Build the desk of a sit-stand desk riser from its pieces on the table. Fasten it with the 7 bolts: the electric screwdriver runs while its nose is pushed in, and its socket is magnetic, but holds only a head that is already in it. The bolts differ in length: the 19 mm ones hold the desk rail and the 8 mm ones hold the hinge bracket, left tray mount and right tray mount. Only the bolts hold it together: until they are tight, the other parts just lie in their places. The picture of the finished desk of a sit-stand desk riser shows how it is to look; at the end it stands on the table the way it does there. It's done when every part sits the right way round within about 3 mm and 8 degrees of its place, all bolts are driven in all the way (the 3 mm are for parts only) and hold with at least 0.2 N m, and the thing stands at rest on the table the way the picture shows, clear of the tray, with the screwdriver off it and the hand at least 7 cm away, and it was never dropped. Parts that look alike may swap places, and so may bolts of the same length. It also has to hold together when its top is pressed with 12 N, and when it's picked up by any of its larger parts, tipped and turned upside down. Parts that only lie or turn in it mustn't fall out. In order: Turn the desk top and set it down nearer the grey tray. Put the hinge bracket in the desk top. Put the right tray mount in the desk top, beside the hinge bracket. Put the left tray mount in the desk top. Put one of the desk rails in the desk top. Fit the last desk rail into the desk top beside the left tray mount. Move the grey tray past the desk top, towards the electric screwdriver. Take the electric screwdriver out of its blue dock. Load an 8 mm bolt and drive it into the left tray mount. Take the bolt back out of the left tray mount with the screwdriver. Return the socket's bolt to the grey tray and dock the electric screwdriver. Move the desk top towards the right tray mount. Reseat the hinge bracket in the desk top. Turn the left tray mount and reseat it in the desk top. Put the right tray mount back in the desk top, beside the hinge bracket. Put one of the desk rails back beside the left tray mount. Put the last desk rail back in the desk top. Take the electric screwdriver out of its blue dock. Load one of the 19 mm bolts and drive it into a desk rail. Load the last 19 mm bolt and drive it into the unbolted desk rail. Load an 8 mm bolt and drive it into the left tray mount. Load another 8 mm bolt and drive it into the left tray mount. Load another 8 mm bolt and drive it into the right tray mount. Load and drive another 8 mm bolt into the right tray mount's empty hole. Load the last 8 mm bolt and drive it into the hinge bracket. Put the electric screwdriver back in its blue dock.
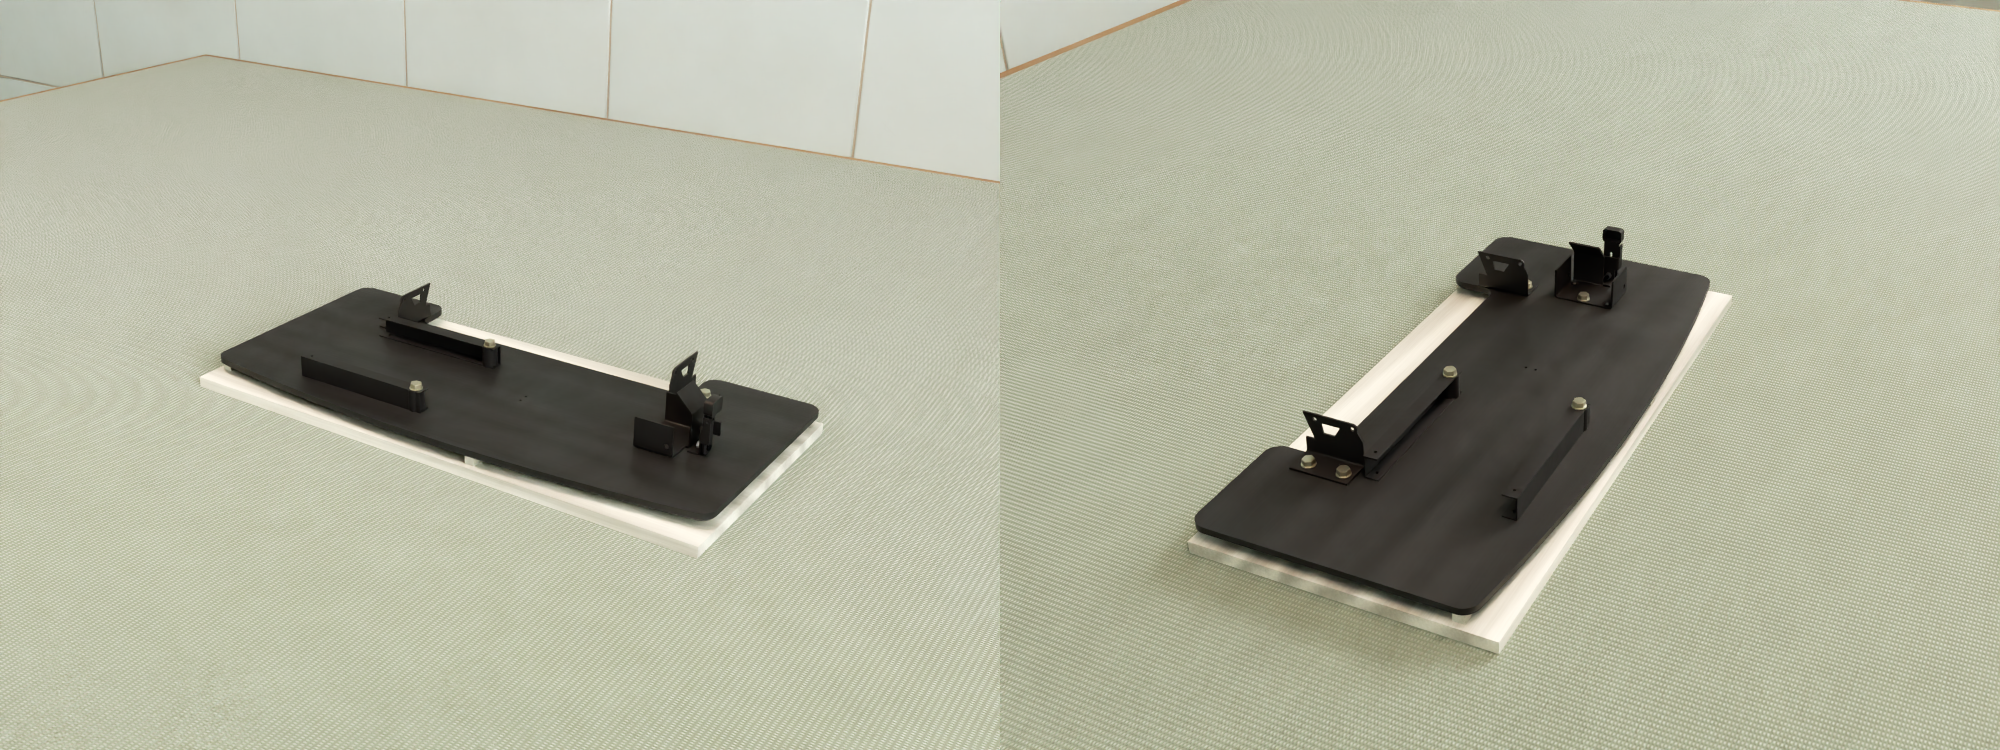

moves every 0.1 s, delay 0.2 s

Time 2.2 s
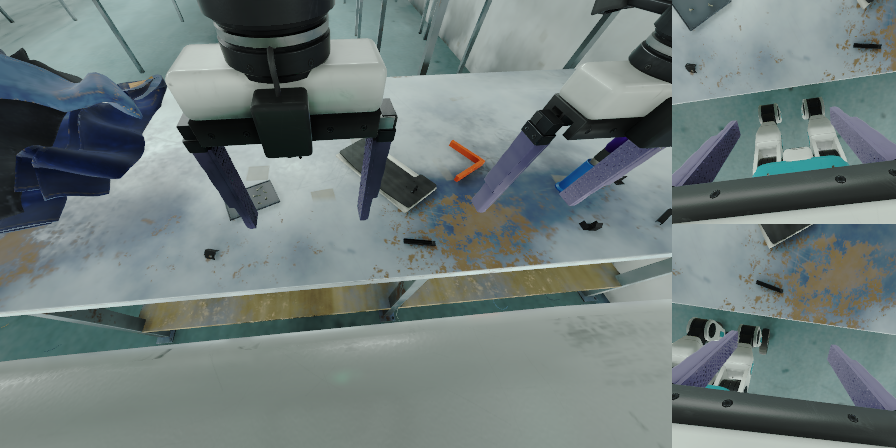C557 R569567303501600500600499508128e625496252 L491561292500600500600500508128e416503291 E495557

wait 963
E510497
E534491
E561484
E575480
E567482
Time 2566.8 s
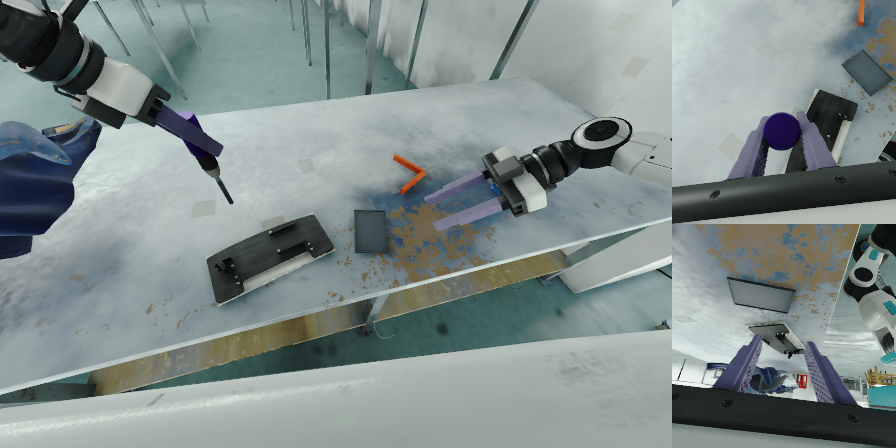C554 R553598327424564499501499400060e632537261 L442565342527587542585499448037e383553272 E494554

R507500497 L508498503500502500500 B500500427
R506500497500501500500 L507499503 B500500425
R505500497 L506499502500501500500 B500500422
R505499497500501500500 L505499501500502500500 B500500420
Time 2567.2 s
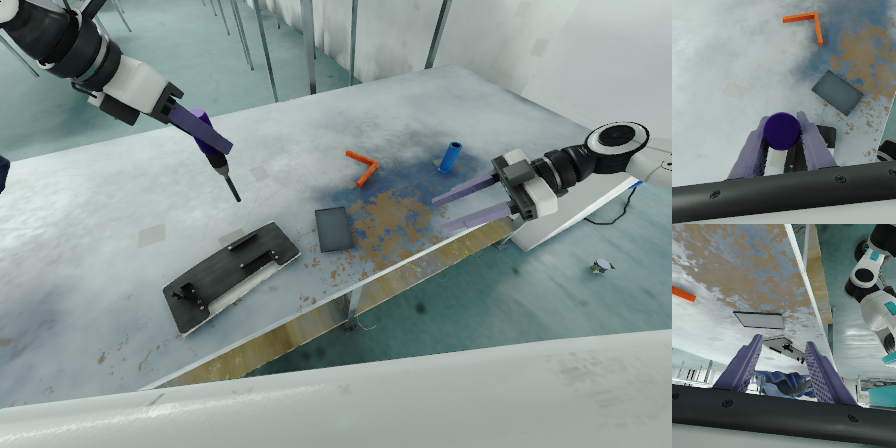C554 R556598326424564501498499400060e635537253 L445565344528586542584499445037e387553278 E494554

R504499497500501500500 L505498501 B500500418
R503500498500501500500 L504498501 B500500417
R503500499 L503499501 B500500417
L502499501 B500500417
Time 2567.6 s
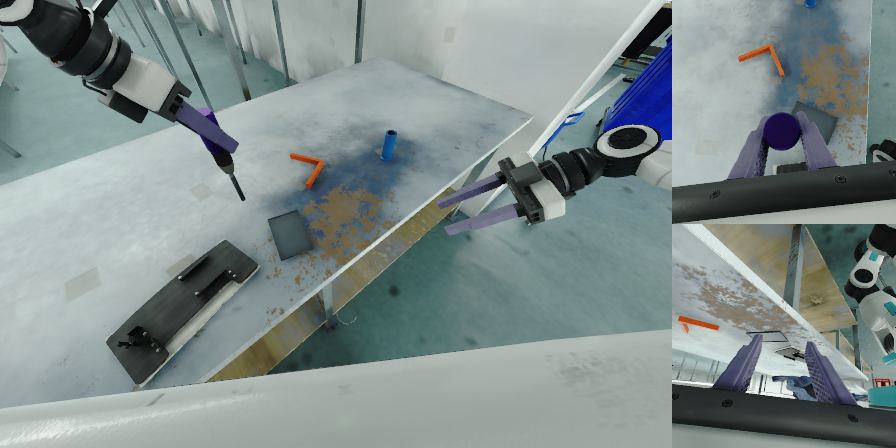C554 R558598325424564502497499400060e634537254 L448565345529587541582499443037e387553276 E494554

L501499500501501500500 B500500417
B500500417
B500500418
R499500500 L499498499 B500500420
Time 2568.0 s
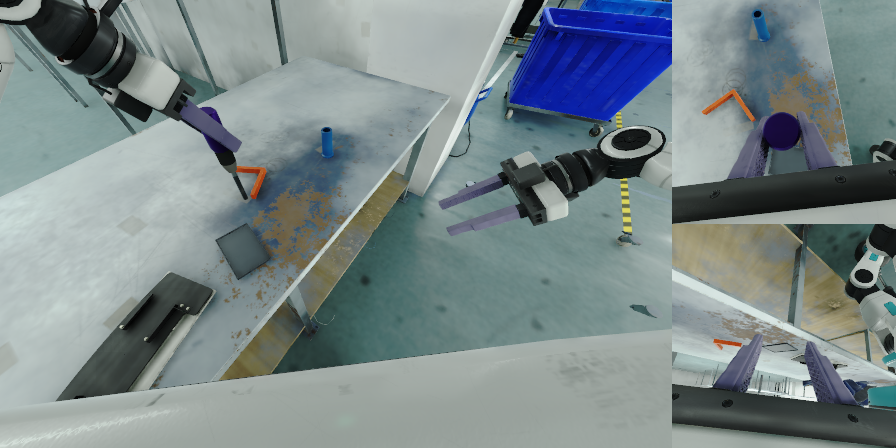C554 R559598324424564503496499400060e636537249 L449565346529586541582500443037e389553280 E494554

R498500501 L497498498500499500500 B500500422
R497500501 L495499498 B500500425
R496500502500499500500 L495499497500499500500 B500500428
R495500502500498500500 L495499497500498500500 B500500431
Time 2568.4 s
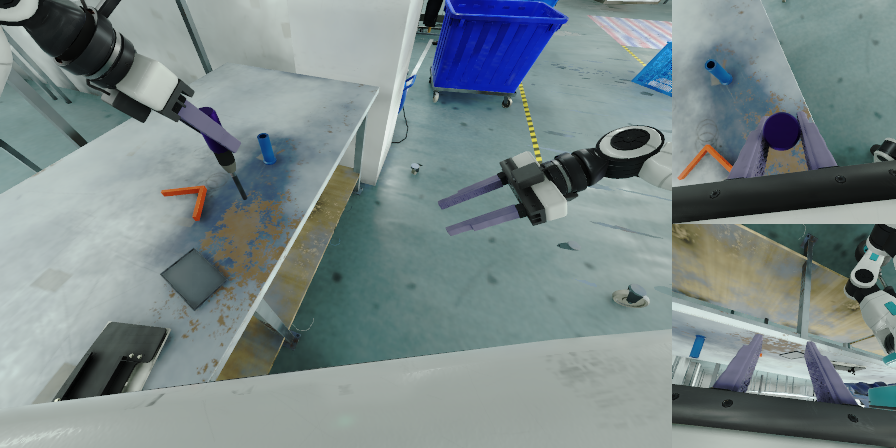C554 R558598325424564503496499400060e634537254 L448565345529586541582500443037e387553276 E494554

R495500502 L494499497 B500500434
R494500502500499500500 L493499497500499500500 B500500439
R493500503500498500500 L492499496500498500500 B500500443
R492500504500498500500 L491499496 B500500448
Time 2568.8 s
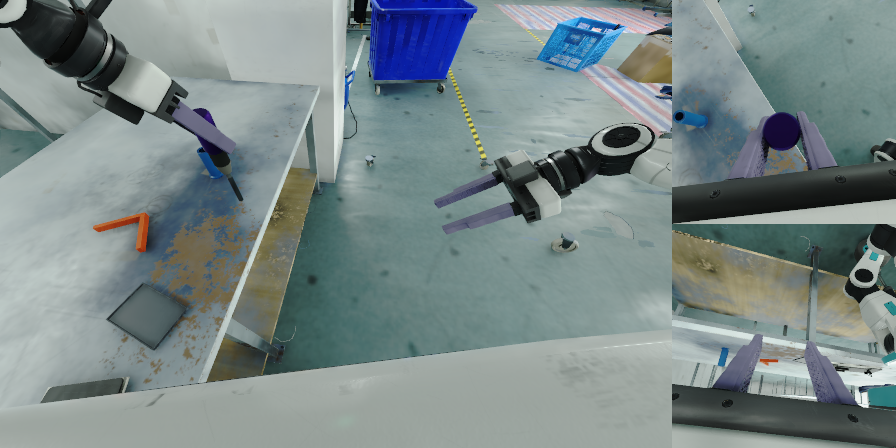C554 R557598326423564501498499400060e634537256 L446565344528586542583500445037e385553274 E494554

R492500504500498500500 L490499496500498500500 B500500453
R492499504500498500500 L490499495500498499500 B500500458
R491499503500498500500 L490499495500498500500 B500500463
R490500504500497500500 L490499494500498500500 B500500469
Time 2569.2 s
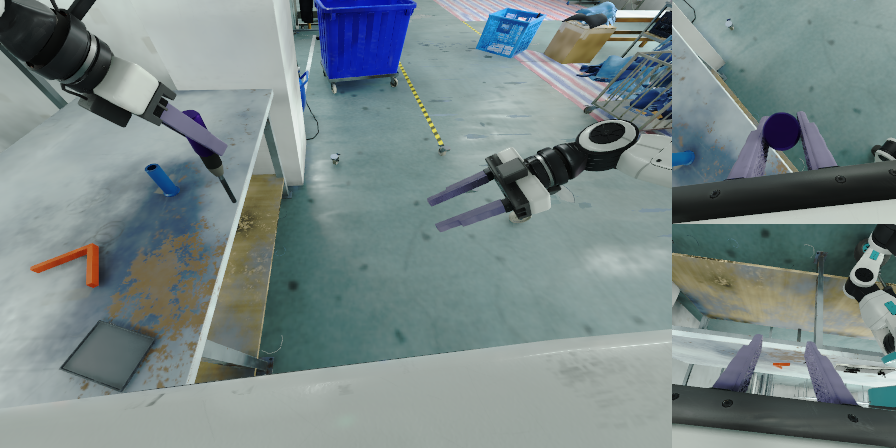C554 R553598327423564499501499400060e633537260 L442565343527586543585500447037e383553272 E494554

R490500504500497500500 L489499494500497500500 B500500475
R490500504500498500500 L488500494500497500500 B500500481
R490500504500498500500 L488499493500498500500 B500500487
R489500504500497500500 L488499493500497500500 B500500494
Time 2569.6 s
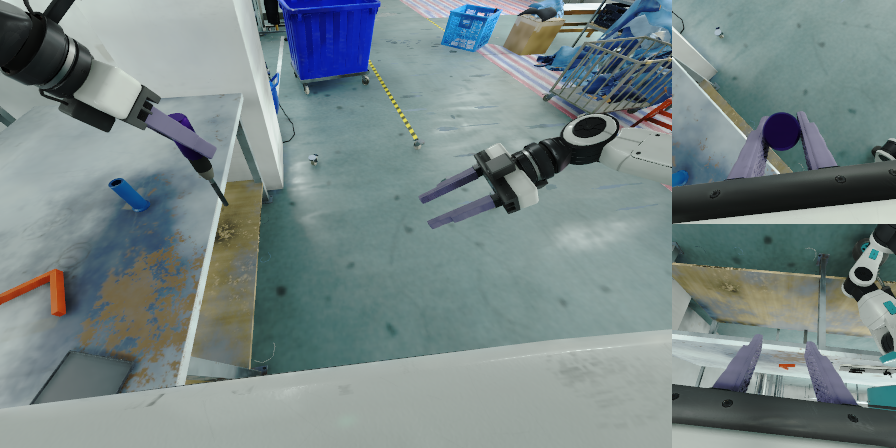C554 R549598329423564496505499400060e631537265 L438565340525586544587500450037e380553268 E494554

R489500504500497500500 L488499494500497500500
R491500504500498499500 L490499495500498500500
R494500502e496496507 L494499496
R497500501500499500500 L498499498499499500500
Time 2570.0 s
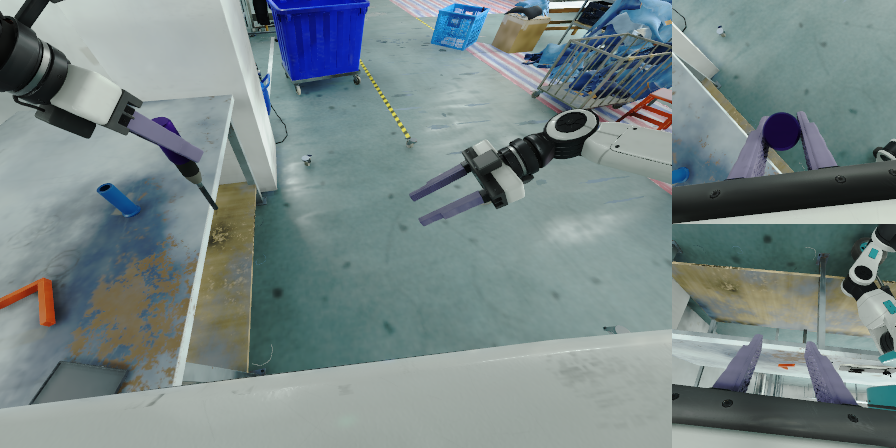C554 R544598331424564493509499400060e628538270 L432565338523586545589500454037e377553264 E494554

L500499499
L500500499500500500500
L499499499
hold
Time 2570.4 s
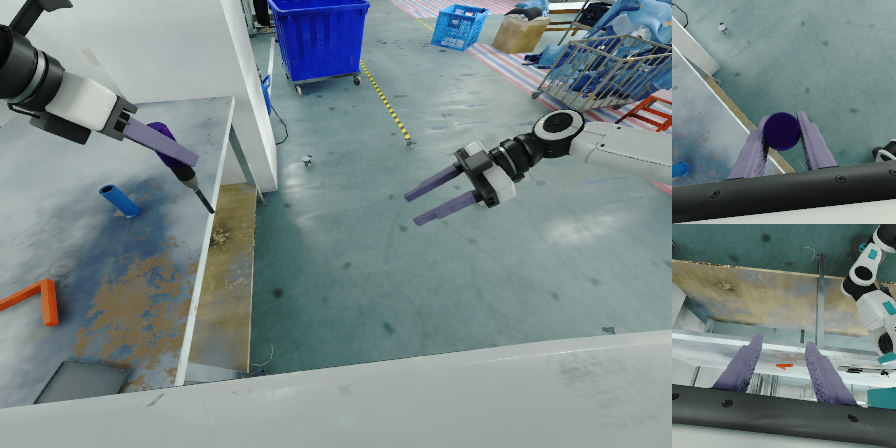C554 R543599332424565491510499401060e627538273 L431567337523587545589499455037e376554262 E494554

hold
hold
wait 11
L500494500
L498484500
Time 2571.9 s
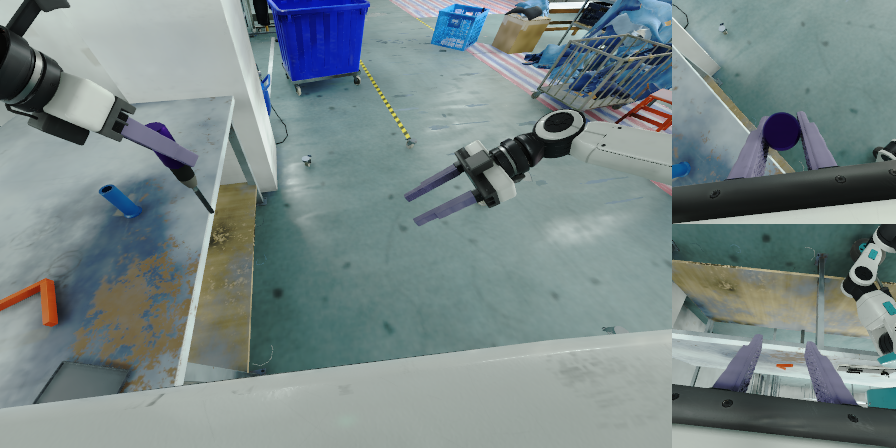C554 R543599332424565492510499401060e627538272 L430567337523586545589499455037e375554262 E494554

L489480503500497500500
L473484509500492500500
L459492515501489500500
L453498517501487500500
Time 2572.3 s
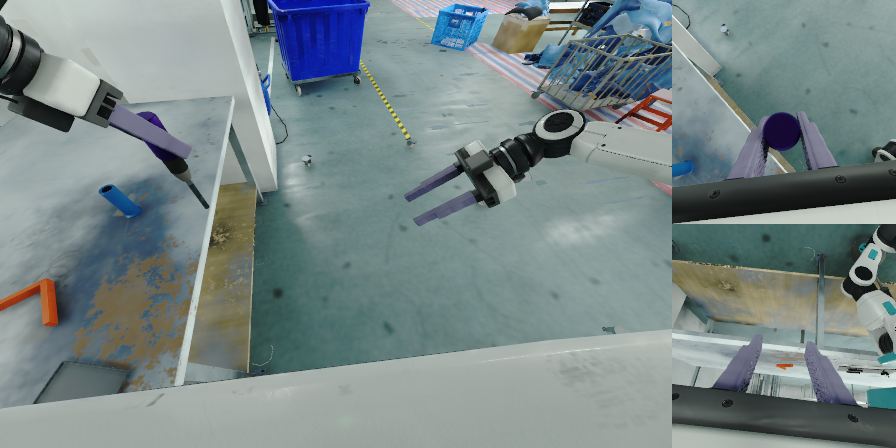C554 R543599332424565492510499401060e627538272 L428562337522586545590499457037e376551263 E494554

L452502516500487500500
L451503516500487501500
L451504516500486501500
L453503515500486501500
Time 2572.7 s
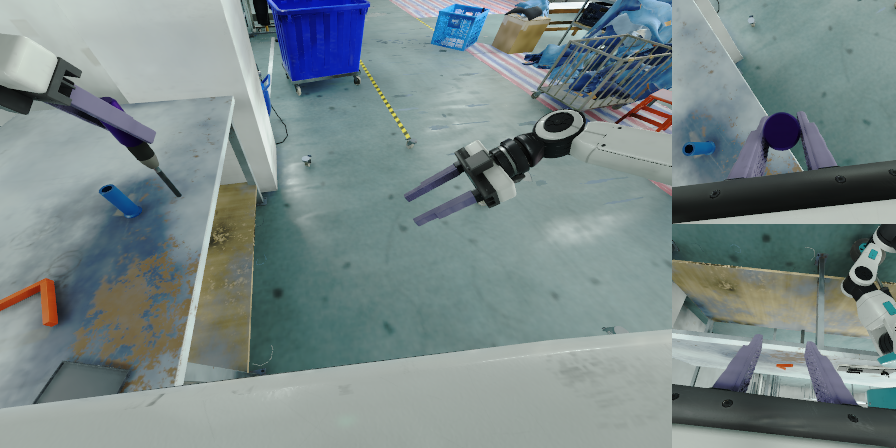C554 R543599332424565492510499401060e627538272 L409560344514586548596499474037e373549260 E494554

L453503514501487501500
L452503513501487500500
L451503513500487500500
L452502514500486501500
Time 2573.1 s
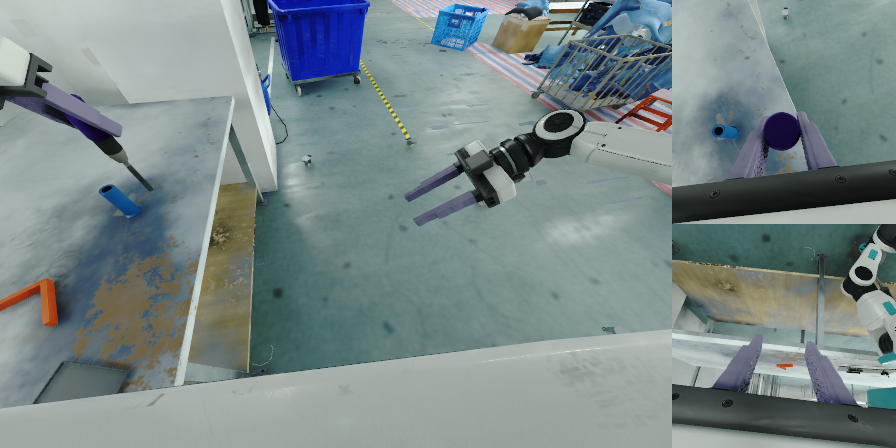C554 R543599332424565492510499401060e627538272 L388562352504586550600500494037e372548259 E494554

L453503515501486501500
L453503516501487501500
L453503516501487501500
L454502517501487501500
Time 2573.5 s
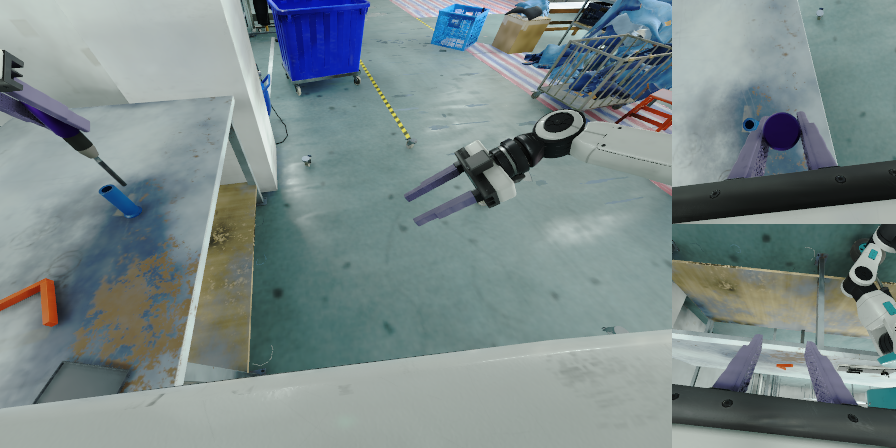C554 R543599332424565492510499401060e627538272 L369564357495587550599499512037e374546261 E494554

L456503515500487501500
L462507512500489501500
L472510509501492501500
L486512505
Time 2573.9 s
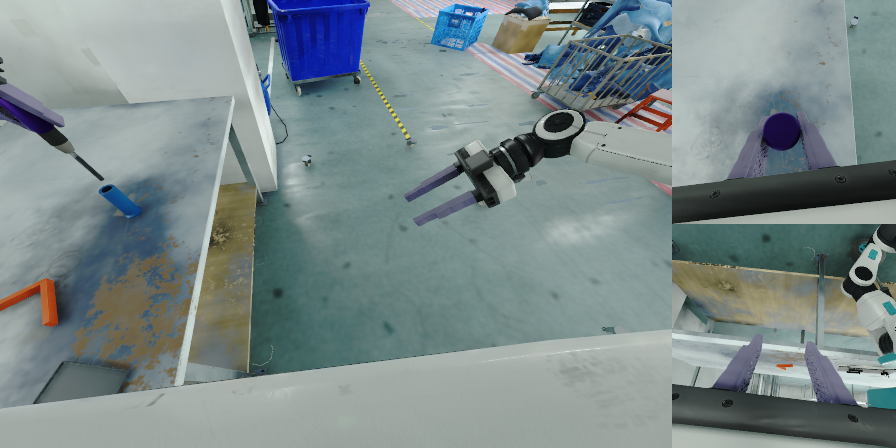C554 R543599332424565492510499401060e627538272 L346567365484587547594499533037e378541269 E494554

L497509502
L501504500500499501500
hold
hold
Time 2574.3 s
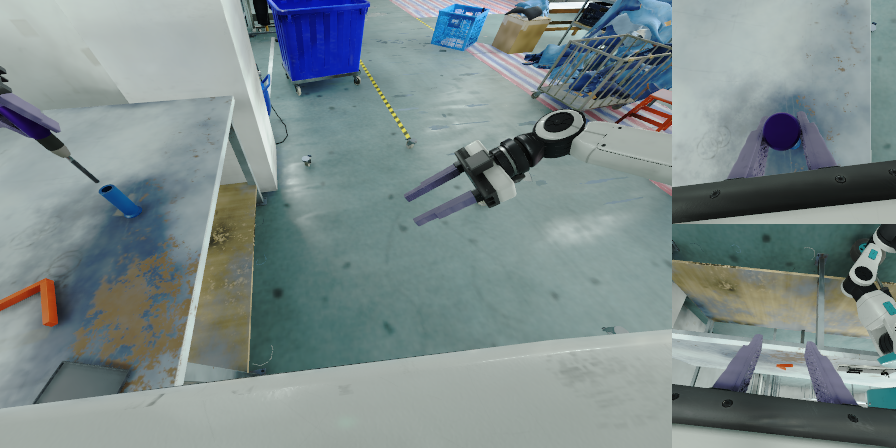C554 R543599332424565492510499401060e627538272 L338571367481586547592499540037e381540272 E494554

hold
hold
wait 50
L501501499
L503505498
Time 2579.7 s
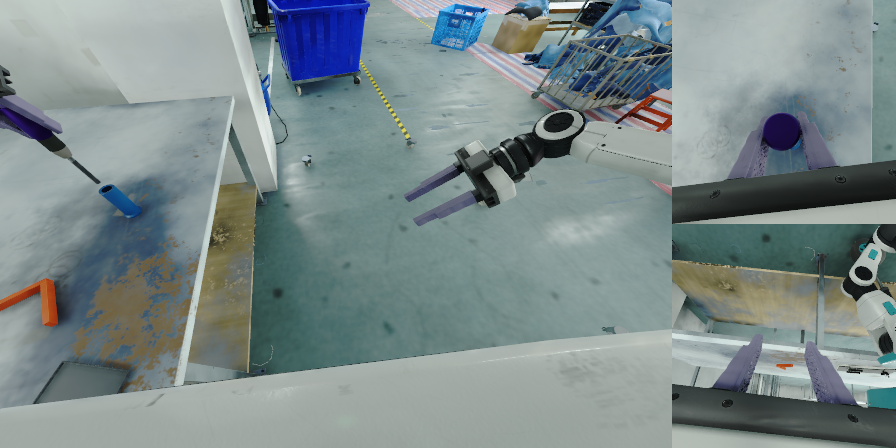C554 R543599332424565492510499401060e627538272 L339572367480586546591500540037e381540272 E494554

L504508498
L504508498
L504507498
L502509499
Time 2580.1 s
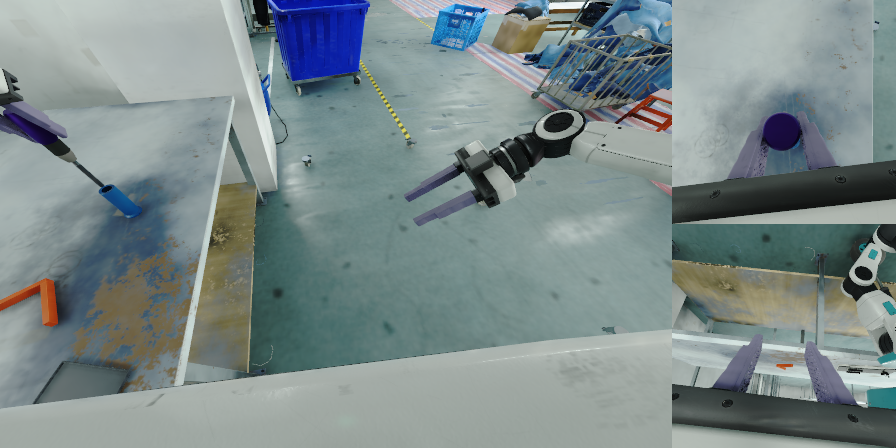C554 R543599332424565492510499401060e627538272 L339575367479586546591500541037e380543271 E494554

L501510500
L501510499
L501509499e497503495
L501510500
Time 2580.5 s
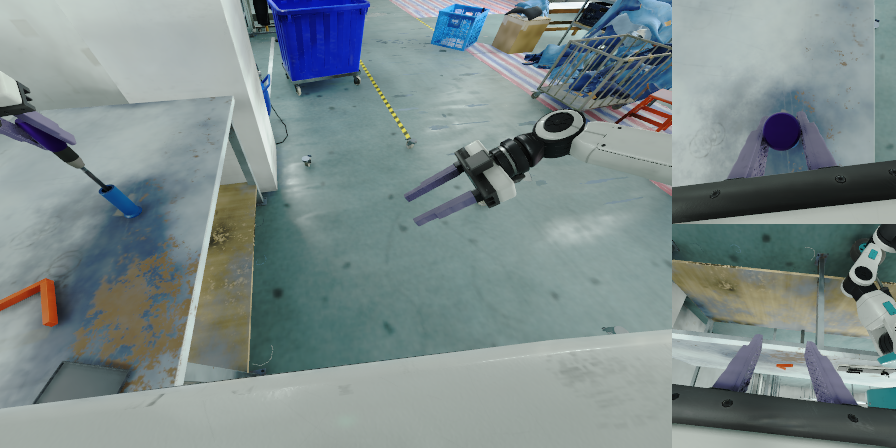C554 R543599332424565492510499401060e627538272 L340579367480586546591500540037e379546269 E494554

L501510500
L501510500
L500510499
L500511499
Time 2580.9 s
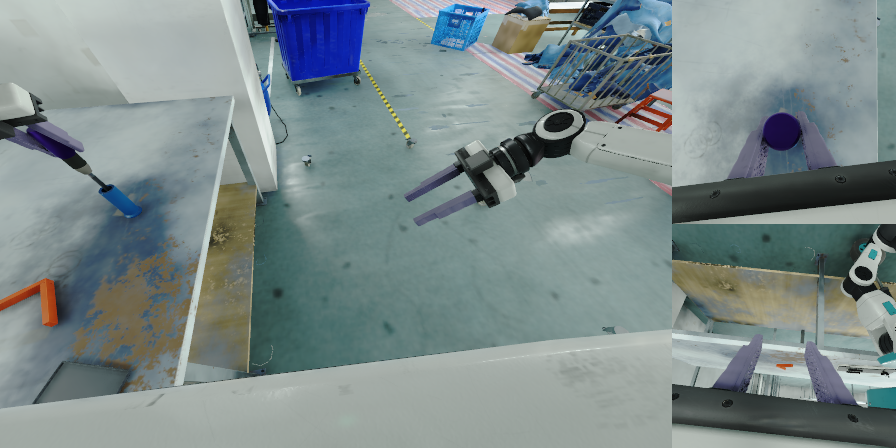C554 R543599332424565491510499401060e627538272 L341584367480586546591500540037e378548268 E494554

L499514499
L499518499
L500519499
L501517499
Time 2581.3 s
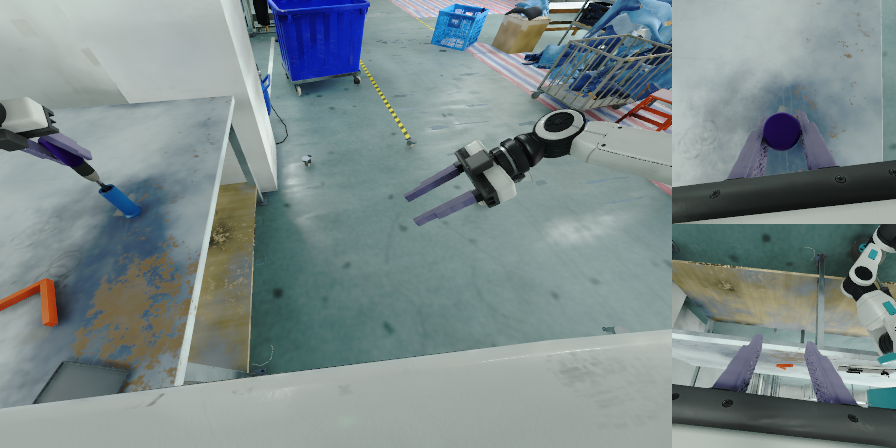C554 R543599332424565492510499401060e627538272 L341590367480586546591500540037e378550267 E494554

L501512500
L500508500
L500507500
L501507500
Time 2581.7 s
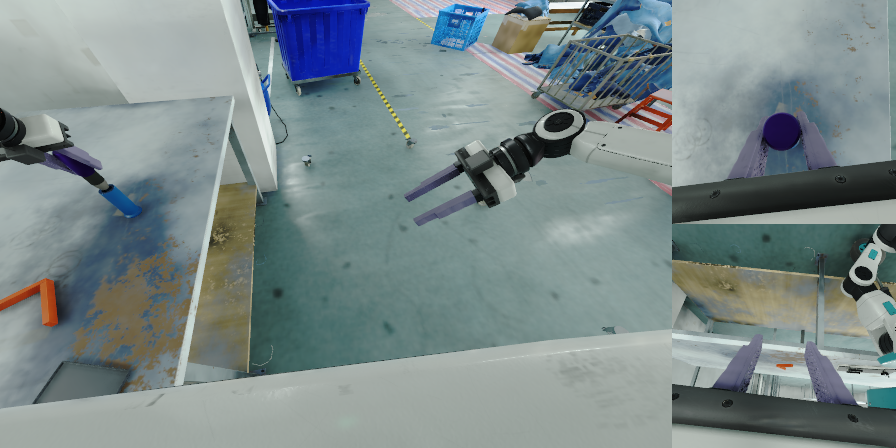C554 R543599332424565492510499401060e627538272 L341597366480586547591500540037e378554265 E494554

L501505500
hold
hold
hold
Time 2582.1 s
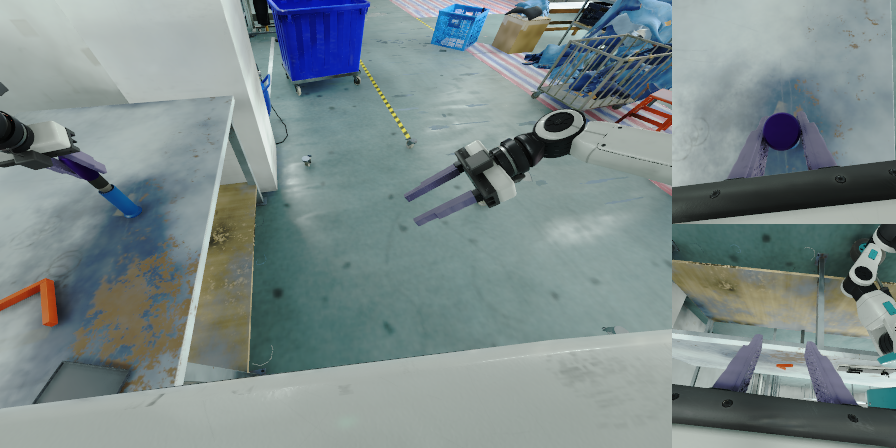C554 R543599332424565492510499401060e627538272 L341601367479586547591500541037e378555265 E494554

hold
hold
hold
hold
L501500499500500499529
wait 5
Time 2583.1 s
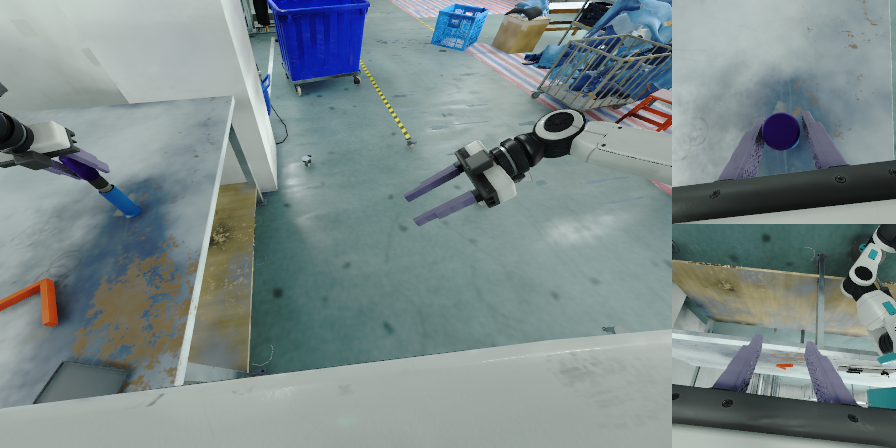C554 R543599332424565492510499401060e627538272 L341601367480586547591499540061e378555265 E494554

L500497499
L502491496
L504484491
L506477486
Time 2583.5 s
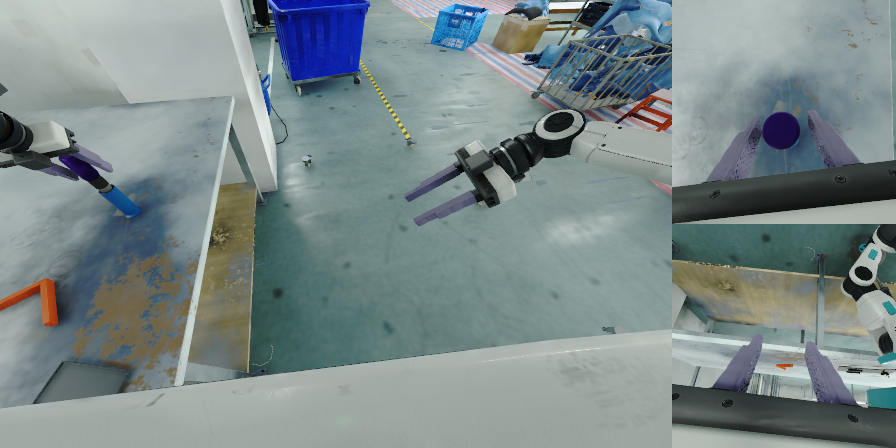C554 R543599332424565492510499401060e627538272 L341600366480586547591499540066e378555265 E494554

L507472484
L506471485
L505475487
L505481490
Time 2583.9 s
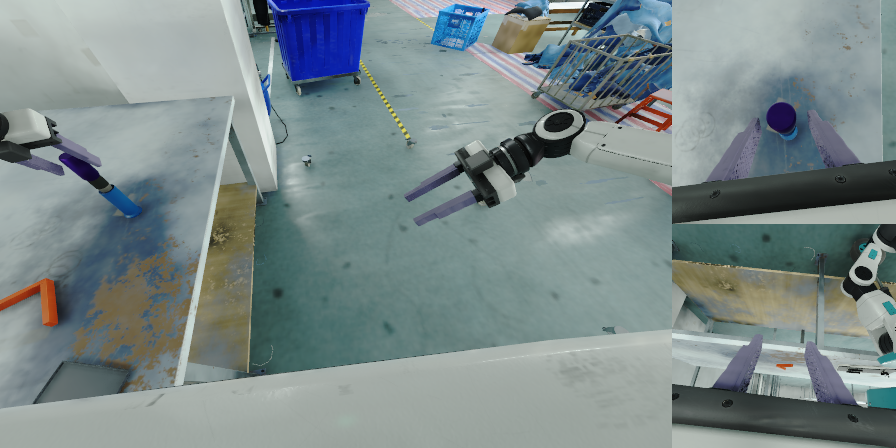C554 R543599332424565492510499401060e627538272 L343592362480586547591499541066e374554260 E494554

L504489494
L501495497
hold
hold
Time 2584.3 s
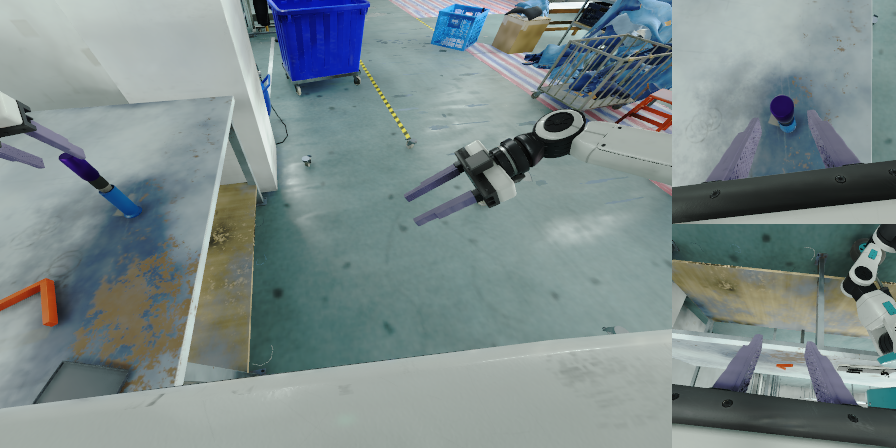C554 R543599332424565492510499401060e627538272 L345582356480586547591499541066e372551257 E494554

hold
hold
hold
hold
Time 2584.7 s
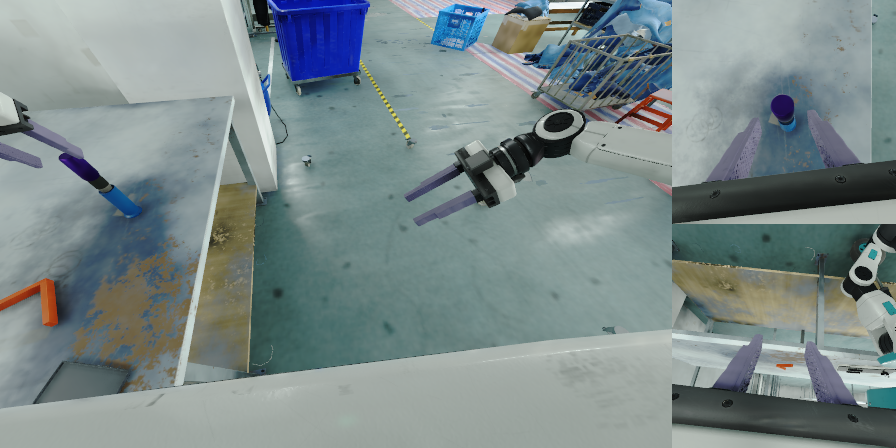C554 R543599332424565492510499401060e627538272 L345582356480586547591499541066e372551256 E494554

hold
hold
hold
hold
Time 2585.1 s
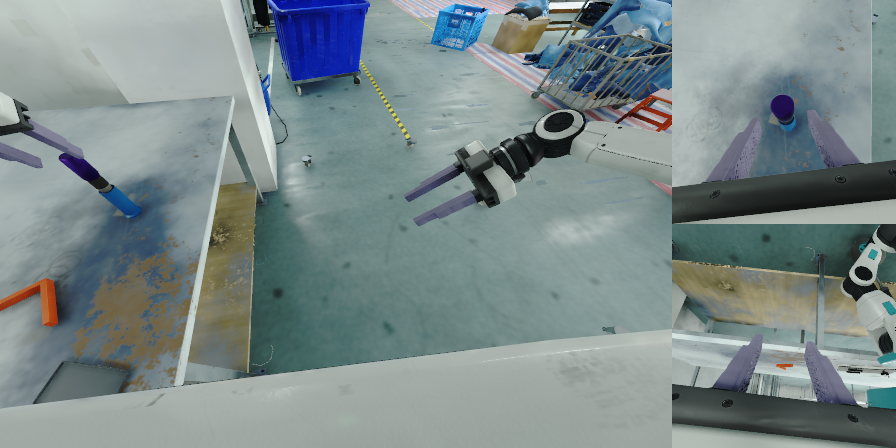C554 R543599332424565492510499401060e627538272 L345582356480586547591499540066e372551257 E494554

done
